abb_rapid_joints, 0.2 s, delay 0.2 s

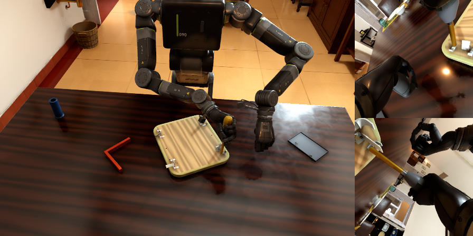R joints 46 -2 -63 74 -18 -29 -34, 601 172 174, 99 0 -11, -1 99 -10, 0, tips 15 58 117, 24 47 123, 5 41 119, -10 39 73, -22 37 70. L joints 48 59 -65 99 39 -52 49, 509 319 48, 0 0 -100, -100 0 0, 0, tips 17 -41 107, 19 -51 108, 7 -44 69, -10 -41 61, -22 -40 55. Torso joints 307. Base. Camera 1300 66 943, -73 -8 -68, -10 99 -1
T_ROB_R: MoveAbsJ [46.4,-2.4,-63.4,73.6,-17.6,-28.9,-33.9], vmax, fine, tool0;
T_ROB_R: g_MoveTo 0.0;
T_ROB_R: Set_thumb [15.4,58.3,117.1];
T_ROB_R: Set_index [23.9,47.0,123.0];
T_ROB_R: Set_middle [4.9,40.7,118.5];
T_ROB_R: Set_ring [-9.9,38.6,73.0];
T_ROB_R: Set_little [-22.3,36.8,70.0];
T_ROB_L: MoveAbsJ [47.6,59.2,-64.8,99.0,39.0,-52.1,48.8], vmax, fine, tool0;
T_ROB_L: g_MoveTo 0.0;
T_ROB_L: Set_thumb [16.6,-41.3,106.8];
T_ROB_L: Set_index [19.2,-51.0,107.9];
T_ROB_L: Set_middle [6.5,-43.8,68.7];
T_ROB_L: Set_ring [-10.1,-40.8,61.0];
T_ROB_L: Set_little [-21.6,-39.7,55.3];
Set_torso [307.1];
Set_base [0.0,0.0,0.0];

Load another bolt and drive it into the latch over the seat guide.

T_ROB_R: MoveAbsJ [45.3,-2.6,-62.7,72.8,-20.0,-27.6,-33.2], vmax, fine, tool0;
T_ROB_R: Set_thumb [17.4,63.4,115.1];
T_ROB_R: Set_index [20.2,39.2,119.5];
T_ROB_R: Set_middle [5.0,42.3,119.5];
T_ROB_R: Set_ring [-9.9,40.6,65.7];
T_ROB_R: Set_little [-20.9,39.0,59.7];
T_ROB_L: MoveAbsJ [47.6,59.2,-64.8,98.9,39.1,-52.0,48.7], vmax, fine, tool0;
T_ROB_L: Set_thumb [17.7,-43.8,105.5];
T_ROB_L: Set_index [20.0,-48.2,106.4];
T_ROB_L: Set_middle [6.4,-44.0,68.6];
T_ROB_L: Set_ring [-10.2,-40.8,61.0];
T_ROB_L: Set_little [-21.4,-39.7,55.4];
